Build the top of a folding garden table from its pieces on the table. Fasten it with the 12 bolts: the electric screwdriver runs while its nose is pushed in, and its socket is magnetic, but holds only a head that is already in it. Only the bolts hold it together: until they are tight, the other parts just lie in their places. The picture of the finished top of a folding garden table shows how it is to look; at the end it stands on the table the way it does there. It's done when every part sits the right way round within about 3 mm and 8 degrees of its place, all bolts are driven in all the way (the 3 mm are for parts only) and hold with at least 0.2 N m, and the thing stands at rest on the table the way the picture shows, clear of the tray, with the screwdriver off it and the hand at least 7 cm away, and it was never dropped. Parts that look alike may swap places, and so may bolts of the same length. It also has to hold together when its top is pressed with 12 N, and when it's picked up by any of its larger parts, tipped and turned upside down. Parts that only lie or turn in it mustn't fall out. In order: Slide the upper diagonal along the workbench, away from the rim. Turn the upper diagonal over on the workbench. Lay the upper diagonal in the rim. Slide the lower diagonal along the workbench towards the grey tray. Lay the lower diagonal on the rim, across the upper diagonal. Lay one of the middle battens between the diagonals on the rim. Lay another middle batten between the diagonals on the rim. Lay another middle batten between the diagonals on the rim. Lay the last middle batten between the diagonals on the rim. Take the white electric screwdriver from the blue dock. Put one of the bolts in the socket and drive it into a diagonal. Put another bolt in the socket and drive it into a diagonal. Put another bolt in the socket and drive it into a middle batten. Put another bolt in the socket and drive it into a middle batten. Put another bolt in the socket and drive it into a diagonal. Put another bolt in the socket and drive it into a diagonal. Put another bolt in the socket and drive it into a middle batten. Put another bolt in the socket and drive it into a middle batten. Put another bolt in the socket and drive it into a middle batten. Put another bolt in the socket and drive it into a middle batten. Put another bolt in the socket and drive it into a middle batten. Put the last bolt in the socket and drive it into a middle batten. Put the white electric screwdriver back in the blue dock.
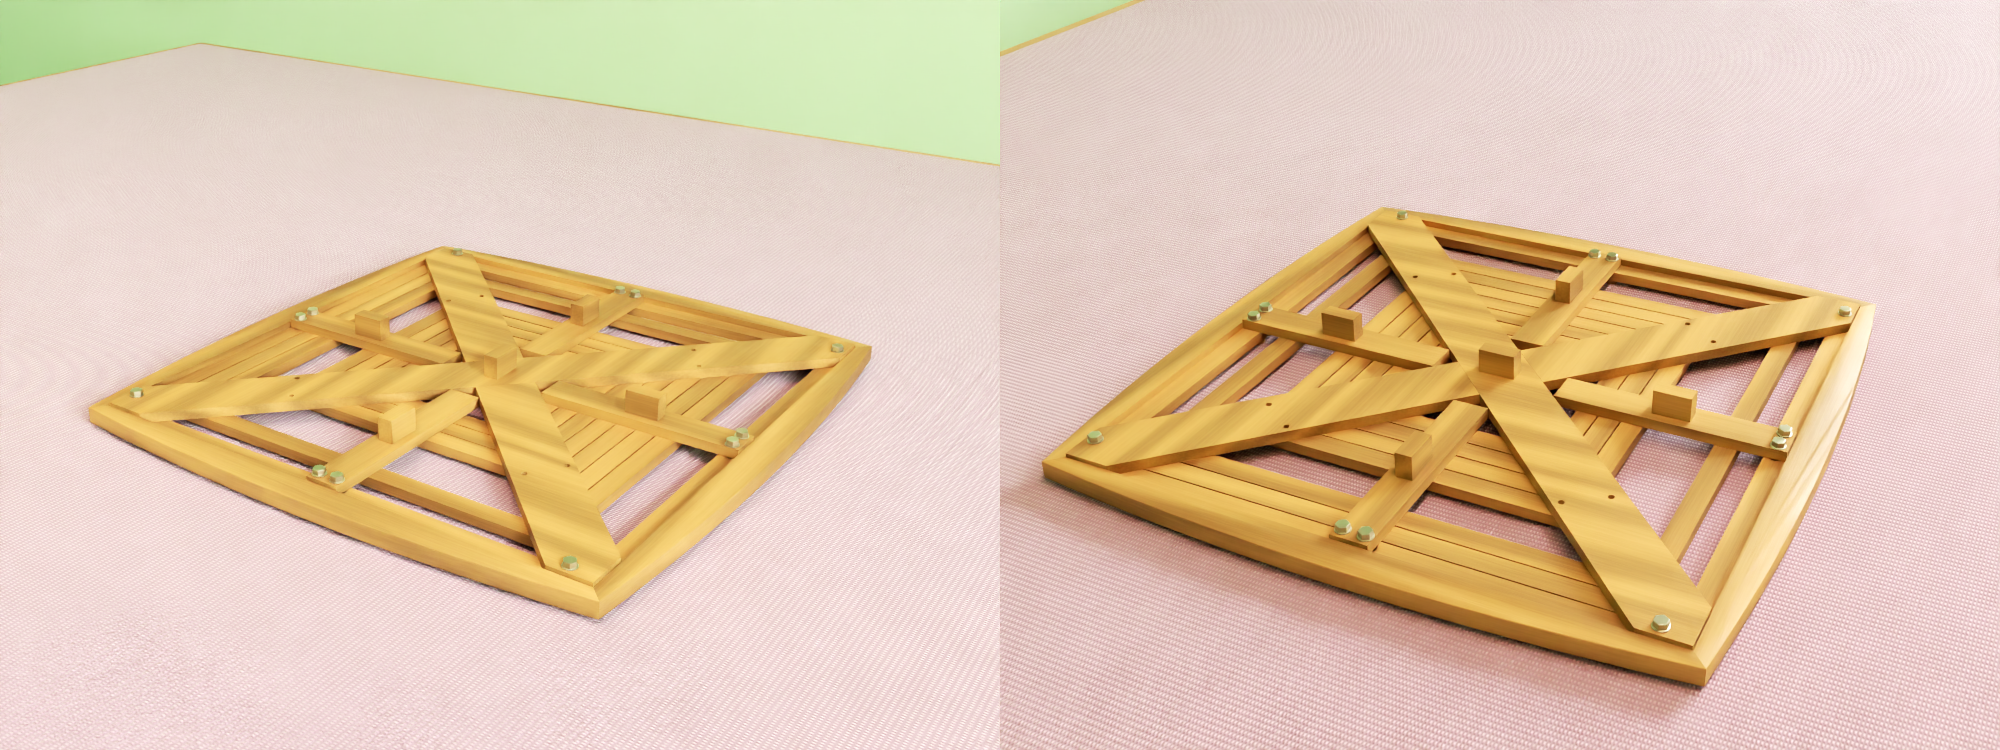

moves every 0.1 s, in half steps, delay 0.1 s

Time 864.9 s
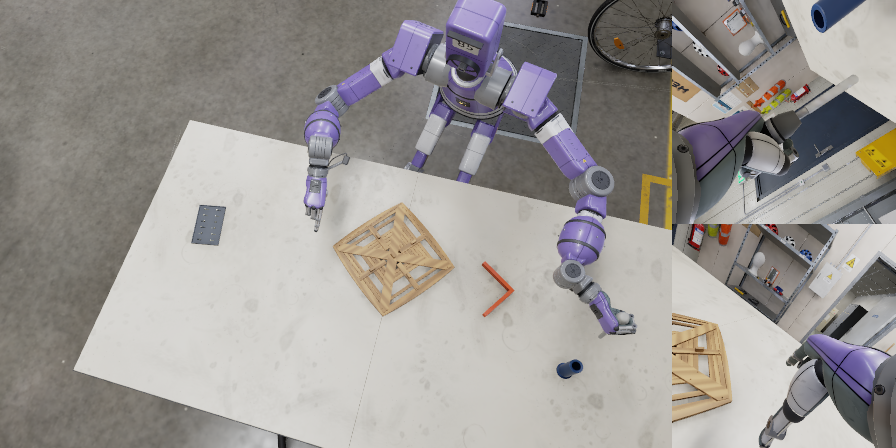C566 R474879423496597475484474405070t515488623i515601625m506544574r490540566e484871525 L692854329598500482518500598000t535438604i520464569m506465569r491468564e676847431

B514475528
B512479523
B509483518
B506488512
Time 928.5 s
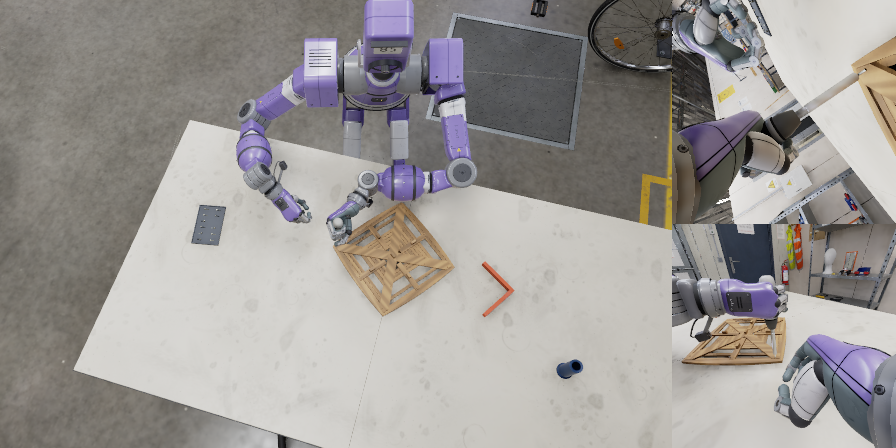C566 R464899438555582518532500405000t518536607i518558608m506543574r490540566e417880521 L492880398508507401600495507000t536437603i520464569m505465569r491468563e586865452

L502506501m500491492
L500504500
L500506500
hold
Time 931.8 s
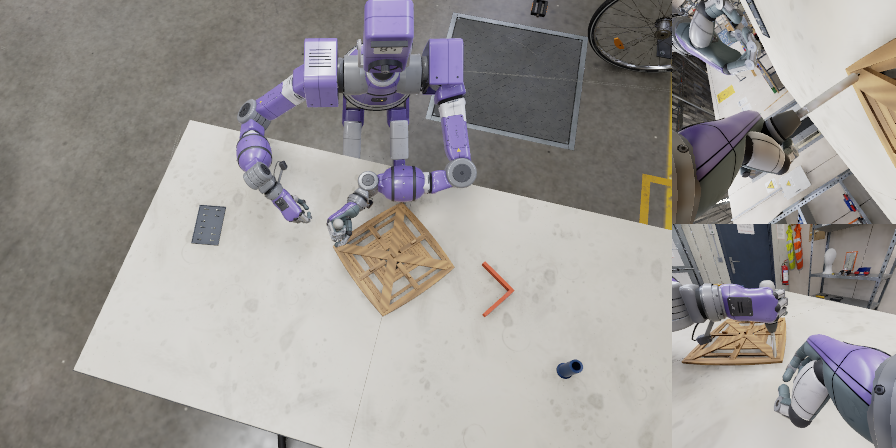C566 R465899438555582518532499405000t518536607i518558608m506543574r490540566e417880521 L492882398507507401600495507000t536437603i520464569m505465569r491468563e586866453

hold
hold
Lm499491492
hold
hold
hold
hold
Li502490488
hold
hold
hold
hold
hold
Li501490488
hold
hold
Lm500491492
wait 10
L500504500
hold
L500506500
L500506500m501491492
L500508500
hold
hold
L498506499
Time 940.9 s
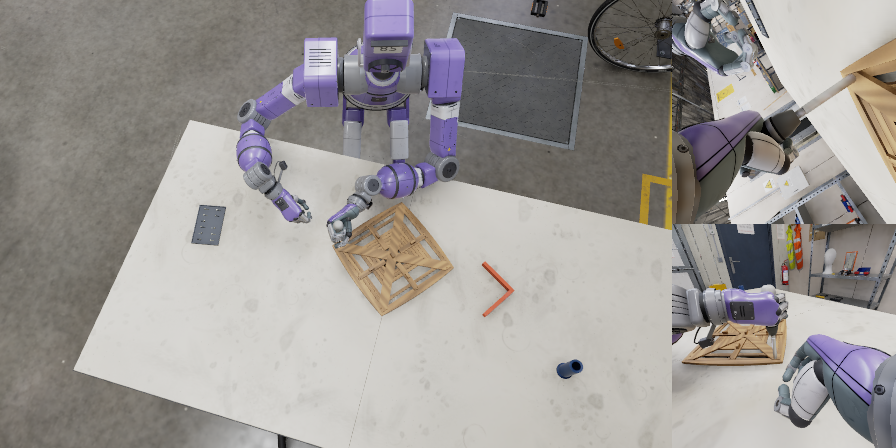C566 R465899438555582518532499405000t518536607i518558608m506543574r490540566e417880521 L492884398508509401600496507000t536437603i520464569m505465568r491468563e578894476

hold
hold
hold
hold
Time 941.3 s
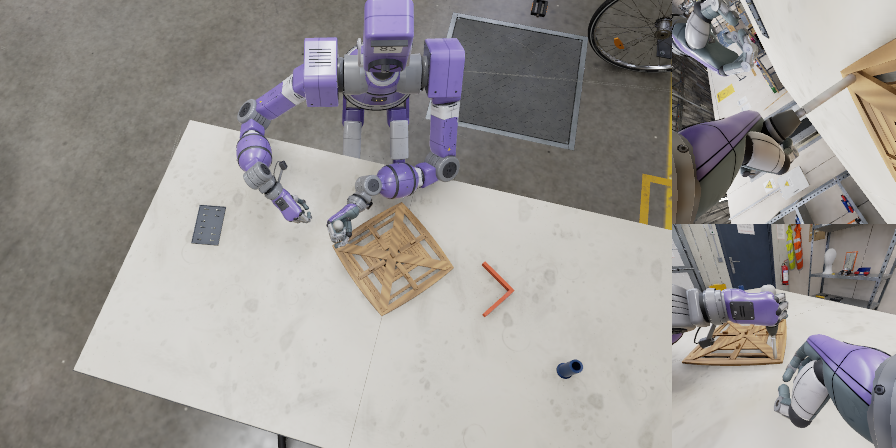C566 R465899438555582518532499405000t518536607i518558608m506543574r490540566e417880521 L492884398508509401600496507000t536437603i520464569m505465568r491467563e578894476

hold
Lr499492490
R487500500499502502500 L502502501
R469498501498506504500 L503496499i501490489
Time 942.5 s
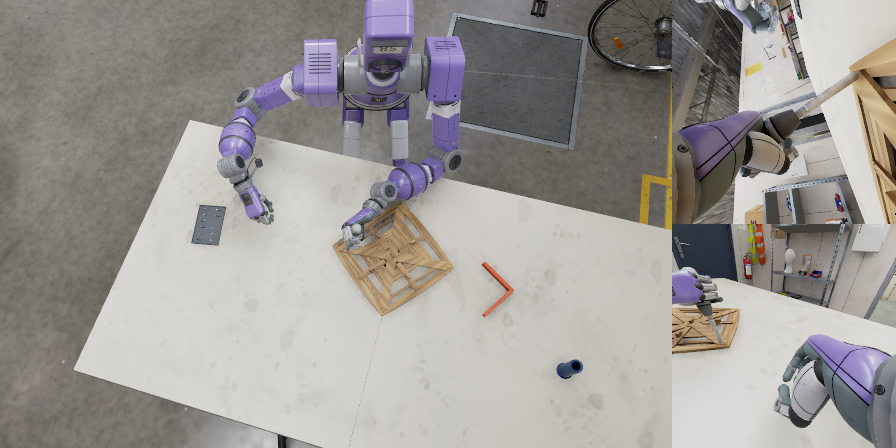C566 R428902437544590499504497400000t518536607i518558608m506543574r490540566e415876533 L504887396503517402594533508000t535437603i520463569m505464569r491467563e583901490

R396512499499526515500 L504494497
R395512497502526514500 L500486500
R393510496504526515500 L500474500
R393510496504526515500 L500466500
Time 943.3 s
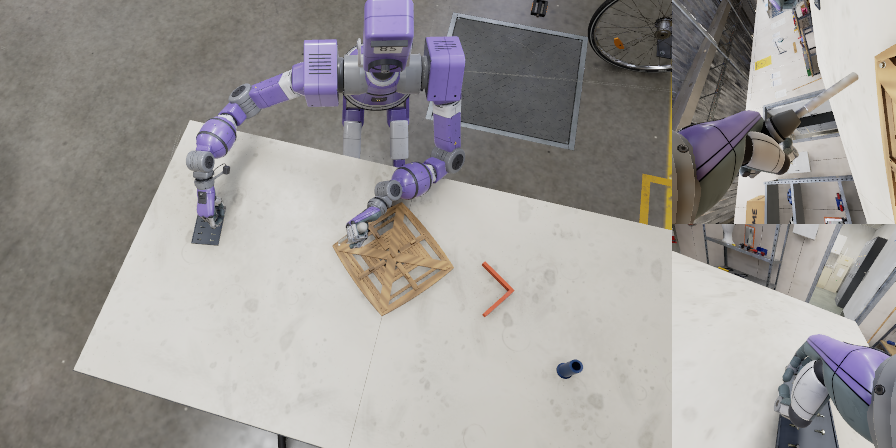C566 R383907436524597490468499405000t518536607i518558608m506543574r490540566e410869529 L506880395502517402593536508000t535437603i520463569m505464569r491467563e585899487

R442536497505514509500 Li502490488
R477542498
R496534498 Lr499492489
R500516500
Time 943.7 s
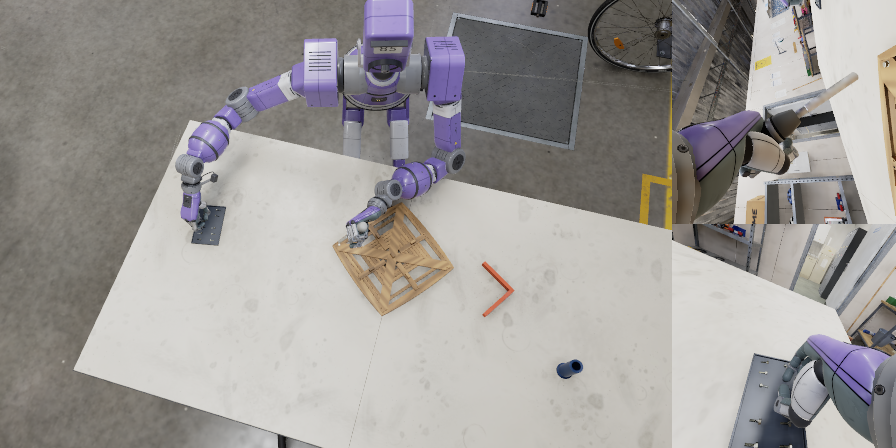C566 R373913435520598492461500408000t518536607i518558608m506543574r490540566e409869526 L505880395502518402593536508000t535437603i520463569m505464569r491467563e585899486

Li501490488
hold
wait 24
Lr500492488
hold
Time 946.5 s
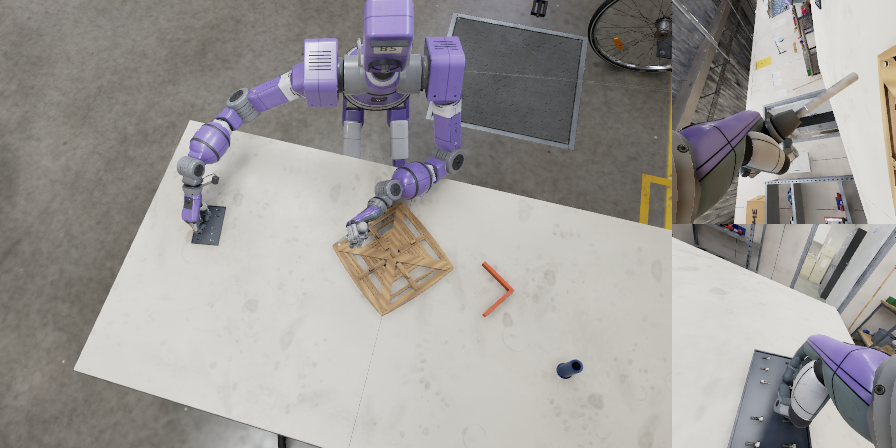C566 R373915435519598491461500408000t518536607i518558608m506543574r490540566e410870526 L505880395502517402593536508000t535437603i520463569m505465569r491467563e585899487

Li501491487m500491491
hold
Lr499492489
Li501490488m500491492
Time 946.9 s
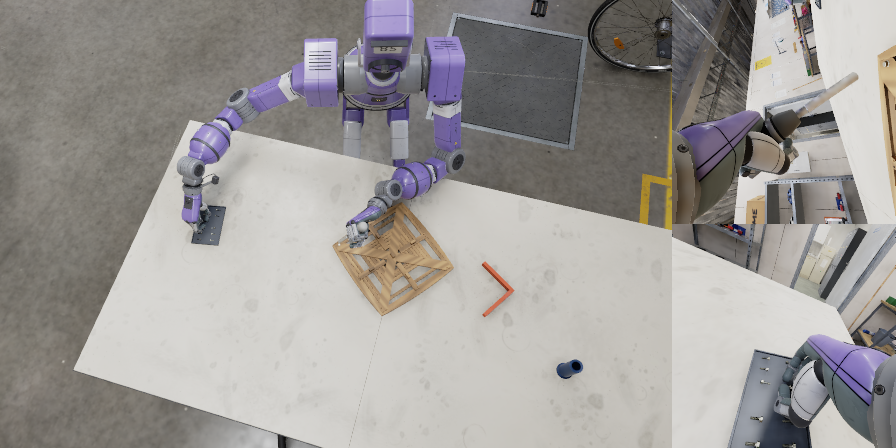C566 R373915435519598491461500408000t518536607i518558608m506543574r490540566e410870526 L505880395502517402593536508000t535437603i520464569m506465568r491468563e585899487

hold
hold
hold
hold
hold
hold
Lm500491493
hold
hold
Lr499492490
hold
hold
hold
hold
hold
hold
Li501490489
hold
Lm499491493
hold
hold
hold
hold
Lm500491492
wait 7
Li502490488
hold
Lm501491492
hold
hold
Lm500491492
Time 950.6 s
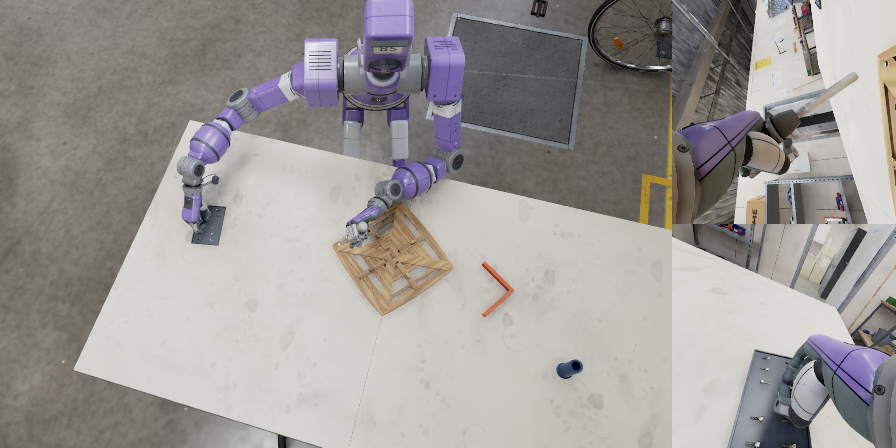C566 R373915435519598491461500408000t518536607i518558608m506543574r490540566e410870526 L505880395502517402593536508000t535437603i520464569m505465568r491467563e585899487

hold
Lr500492490
hold
Li501490488
Lm499491492
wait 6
Lr499492489
hold
hold
hold
hold
Lm500491492
hold
hold
hold
R503500499500502500500t500499500i500501500
R508502497500510500500
R516504494500518500500
R524506491500524500500
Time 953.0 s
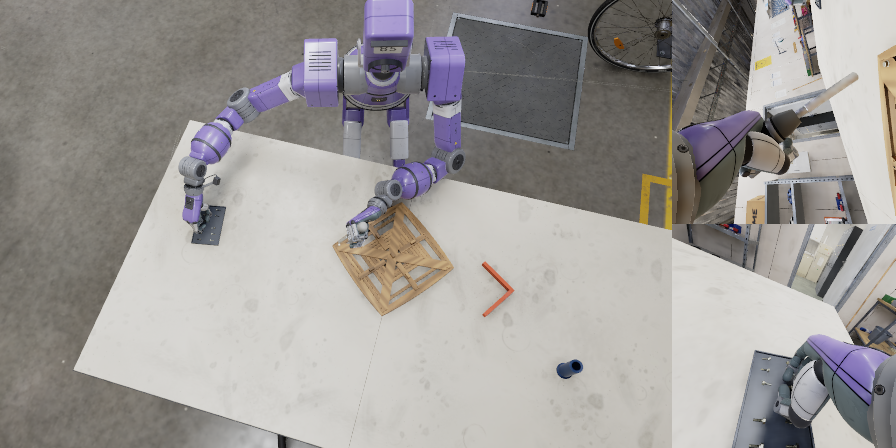C566 R374916435518598490454500411001t518535607i518559608m506543574r490540566e411870527 L505880395502517402593536508000t535437603i520464569m505465568r491467563e585899487

R526506492500524500500
R520512494500518500500
R512516497500510500500
R505514498500504500500
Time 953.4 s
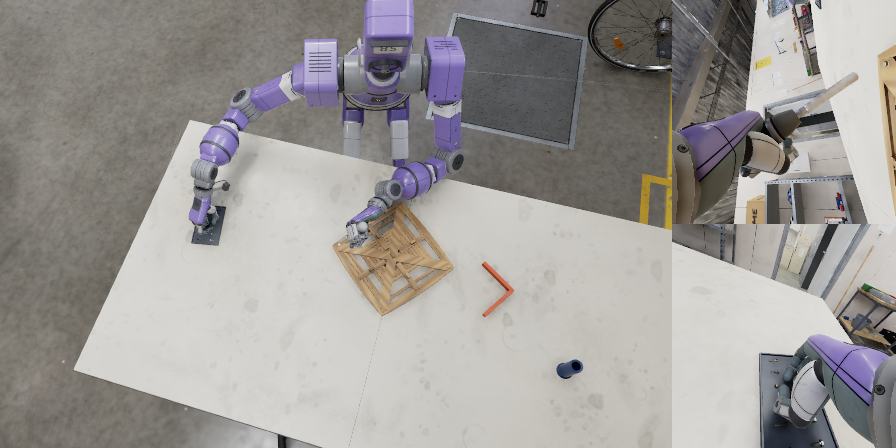C566 R378918433517598488443500418001t518535607i518559608m506543574r490540566e412873528 L505880395502517402593536508000t535437603i520464569m505465568r491467563e585899487

R501512498
hold
Lr499492490
hold
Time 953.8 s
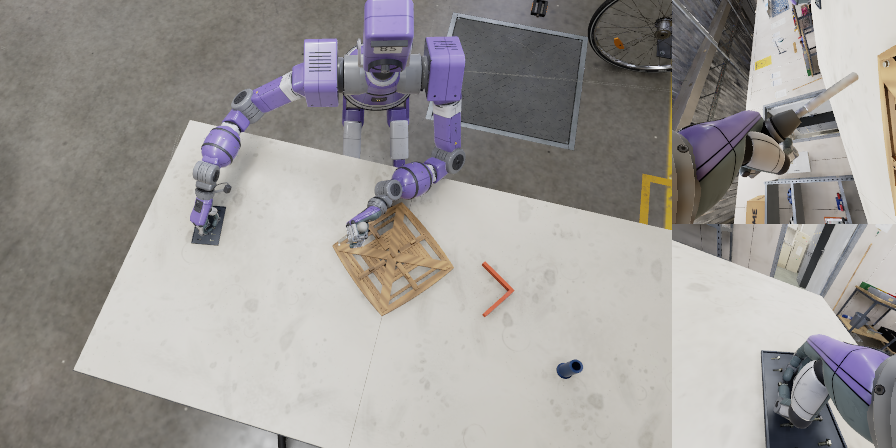C566 R379919433517598488443500418001t518535607i518559608m506543574r490540566e413874528 L505880395502517402593536508000t535437603i520464569m505465568r491467563e585899487

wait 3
R500502500
hold
R500502500
R502502501 Lr499492489
Ri500499499 Li501490488
R500504500t500503498i500497498m500500499r500500499
Rt500505498i501495498m500500497r500500497
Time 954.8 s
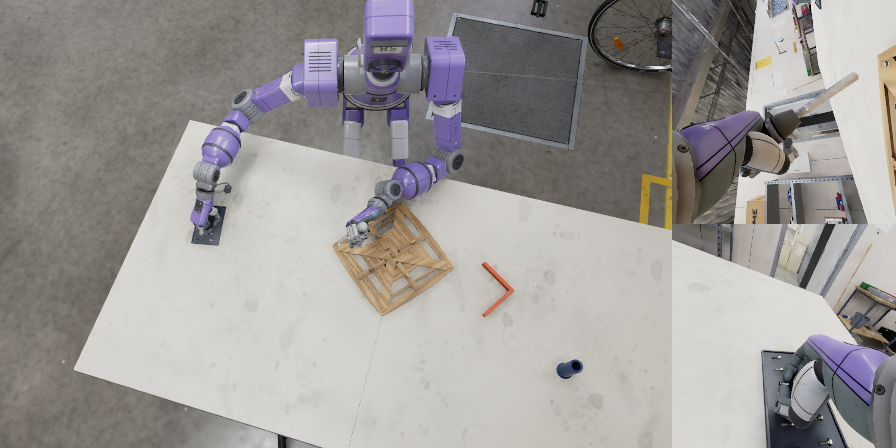C566 R379920433517598488443500418000t518536606i518558608m506543574r490540566e413874528 L505880395502517402593536508000t535437603i520464569m505465568r491467563e585899487

R500502500t500504498
R500496500m500500497r500500497
R500498500t500501500m500500497r500500497
R500506500t500501500i500498500m500500497
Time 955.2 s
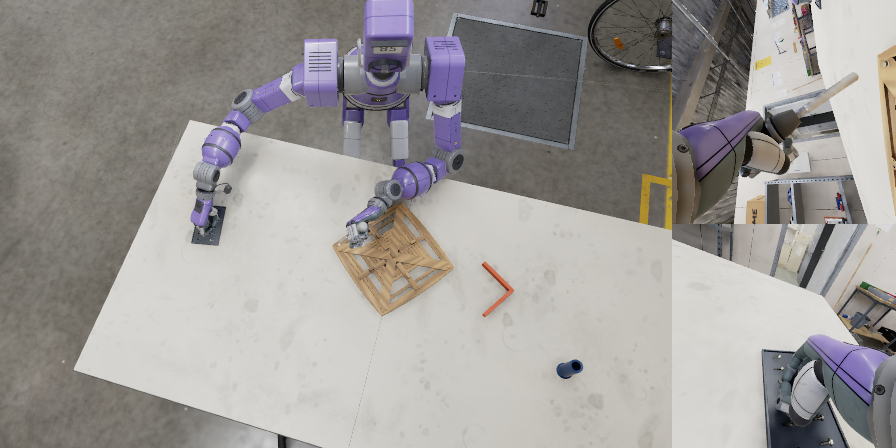C566 R379920433517598488443500418000t518540604i519554606m506543571r490540563e413874528 L505880395502517402593536508000t535437603i520464569m505465568r491467563e585899487

Rt500502500m500500497r500500497
R502506501m500500497r500501497
Ri500499500m500500497
R502504501i500498500m500500497r500501498
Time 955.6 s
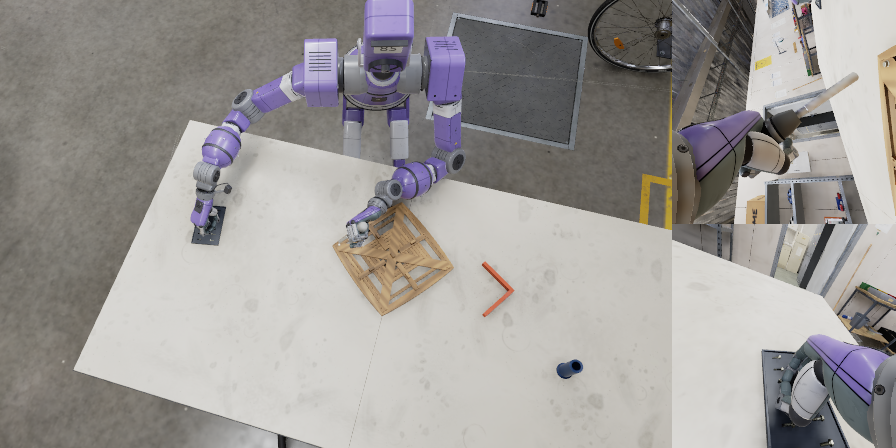C566 R379920433517598487443499418000t518540605i519554606m506543567r490541559e413874528 L505880395502517402593536508000t535437603i520464569m505465568r491467563e585899487

Ri500498499m500501498r500501498
Rt500503499m500501498
Rr500501499
R499504502i500497499m500501499r500501499
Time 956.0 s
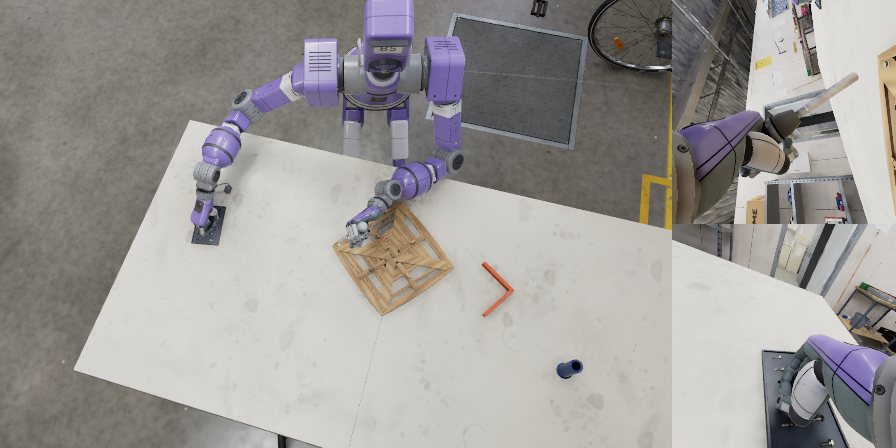C566 R379920433517598488443499418000t518540605i519554606m506544564r490542557e413874528 L505880395502517402593536508000t535437603i520464569m505465568r491467563e585899487

Lm501491492
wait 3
Lr500492489
Lm500491492
hold
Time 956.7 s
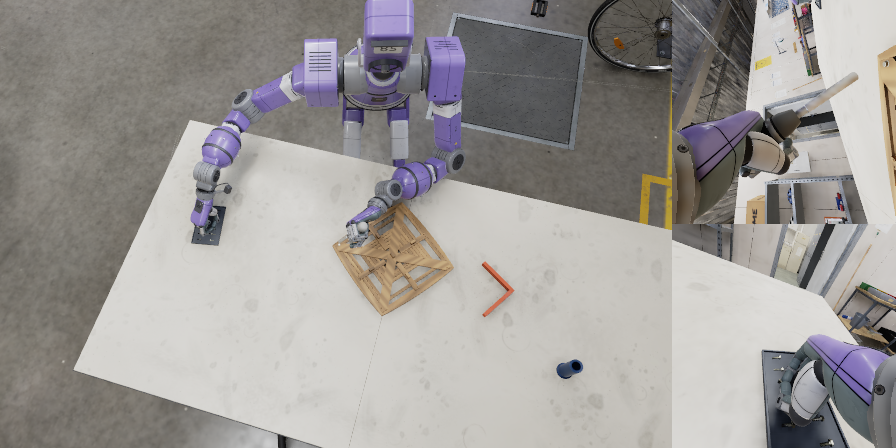C566 R379920433517598488443499418000t518540605i519553607m506545563r490543556e413874528 L505880395502517402593536508000t535437603i520464569m506465568r491467563e585899487

Lm499491492
R502498501 L500496500
R507486499498500499500 L502488501502498501500
R520474496496496498500 L504478502501496503500e502496492
R547472489493488492500 L510472502503492508500
R569476480488482488500 L516468503503488512500r499492489
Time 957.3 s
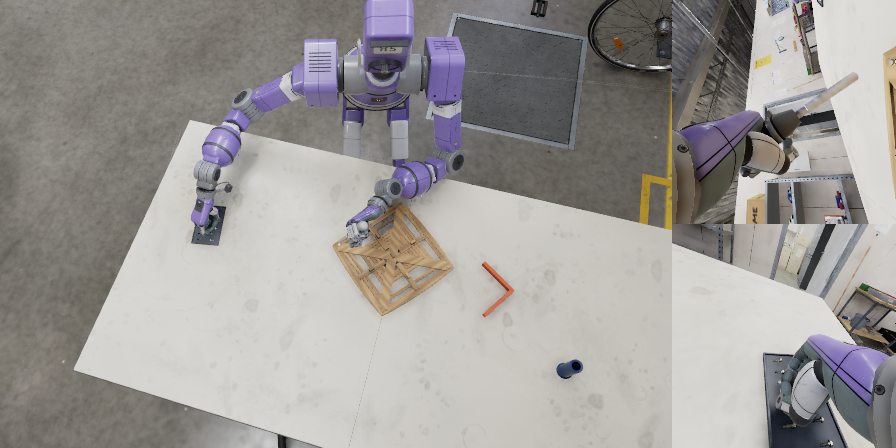C566 R380918433518598487444499417000t517540605i519553607m506545563r490543556e413874529 L506878395503518402592537510000t535437603i520464569m505465568r491467563e585899486

R580480476487480485500 L520466501504484515500
R583478475487480485500 L522462500504482515500
R581478474488480483500 L522460500506482516500
R579476473488478483500 L521460501503482517500e480502499
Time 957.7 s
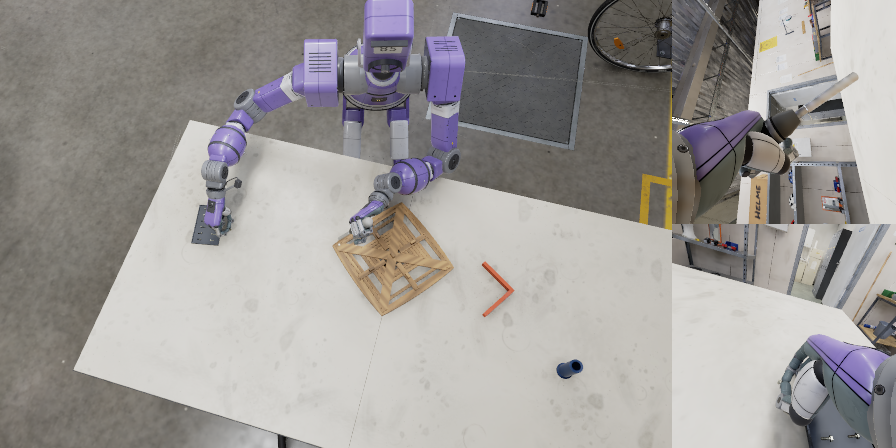C566 R397913428528594482455496411000t517540605i519553607m506545563r490543556e415877530 L510871396511520403587545520000t535437603i520464569m505465568r491467563e581901488

R584476473489478481500 L521460503502482519500e486496491
R582478472491480482500e512518479 L521462501503482517500e491494487
R580478472493480481500 L521460501501482516500e490492484
R577478473494480480500 L521462501501482516500e493492481
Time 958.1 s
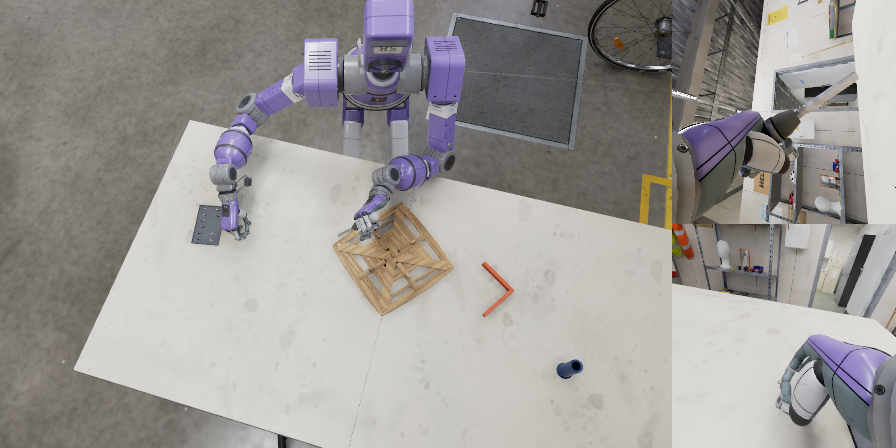C566 R416907421544588480470494405000t517540605i519553607m506545563r490543556e417880525 L516862396522525406576556532000t535437603i520464569m505465568r491468563e577900486

R579480473494480480500 L520464501501484516500e497490479
R580480472496480480500 L521468499500486513500m500491493e500488478
R582478472496478480500 L516474499499488511500e501490480
R582476472499478479500 L511482501500490509500i501490489
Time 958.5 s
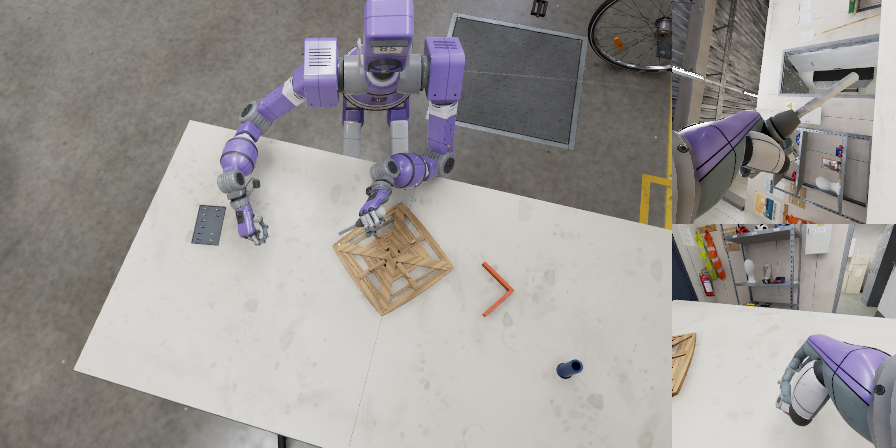C566 R433902416558580485483494402000t517540605i519553607m506545563r490543556e419882517 L521855396529527408566564540000t535437603i520464569m505465569r491468563e577897481

R584478473501480480500 Le499496493
R581480474501480480500i501497498
R584480473501480479500
R583480471503480479500 Lm500491492
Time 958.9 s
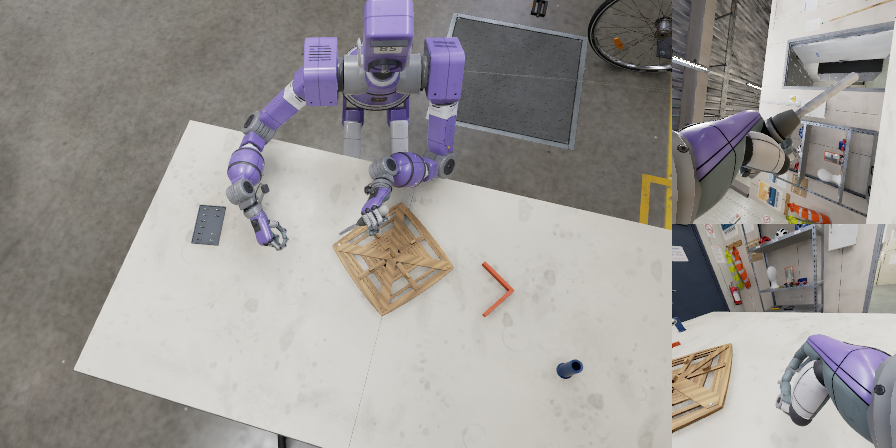C566 R451898410571570495498495400000t517540605i519553607m506545563r490543556e423884507 L521854396532528409563566542000t535437603i520463569m505464569r491467563e576897480

R583478471505480480500
R580478472506480483500t501503499
R567480476505484485500
R546486482505488489500
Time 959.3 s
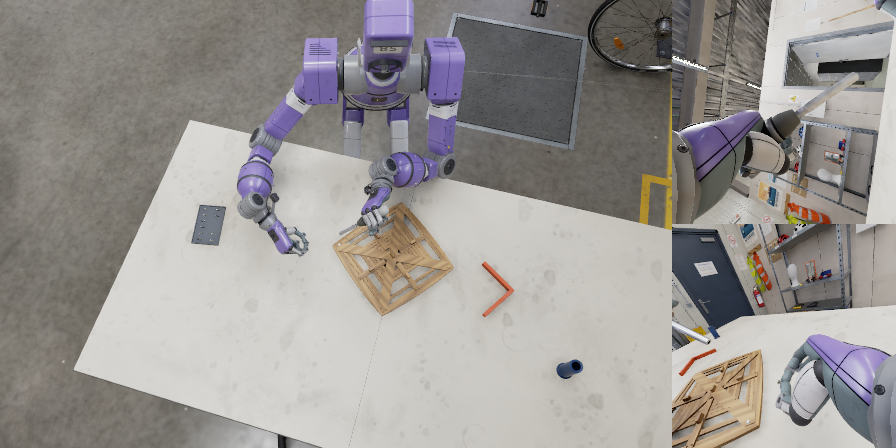C566 R468893405579560508512499401000t518540605i520553607m506545563r490543556e429885495 L521854396532528409563566542000t535437603i520463569m505465568r491467563e576897481

R524494491503494495500 L500498500
hold
hold
hold
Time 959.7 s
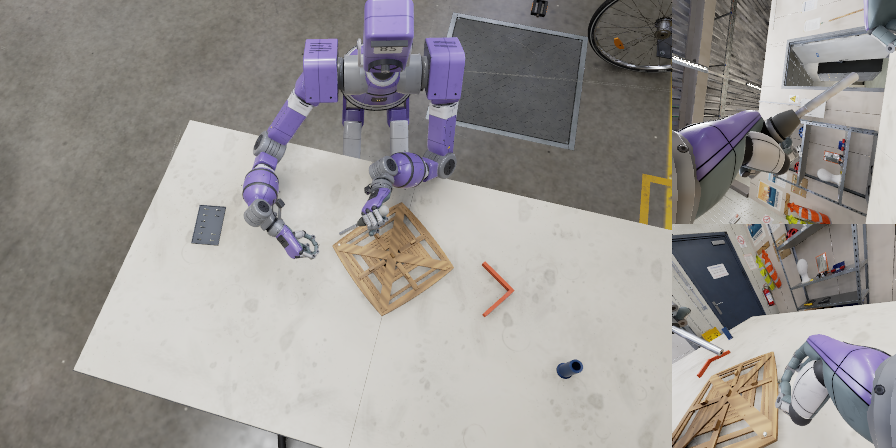C566 R473891403581557513516500401000t518540605i520553607m506545563r490543556e431885492 L521854396532528409563566542000t535437603i520463569m505465568r491467563e576897480

hold
hold
Li502490488
hold
hold
hold
hold
Li501490488
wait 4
Ri500497499
hold
hold
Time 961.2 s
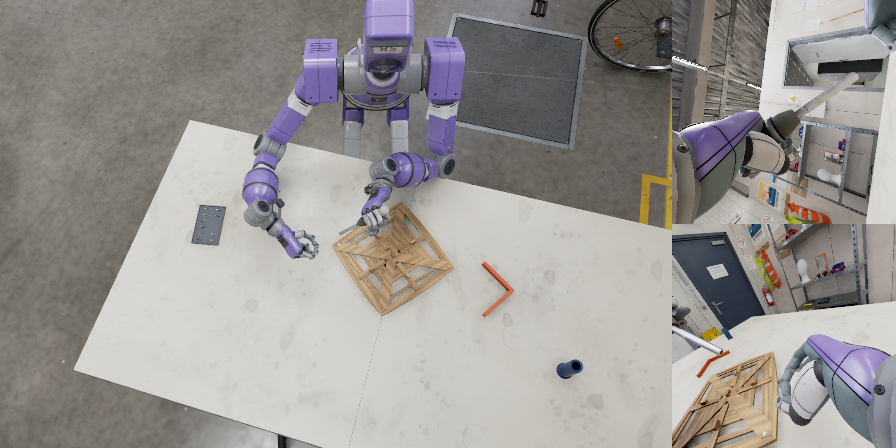C566 R473891403581557512515500401000t518540605i519553607m506545563r490543556e431885493 L521854396532528409563566542000t535437603i520464569m505465568r491468563e576897480

Rt501504498
hold
hold
L498500499500502500500
L489504499494506499500e519496493
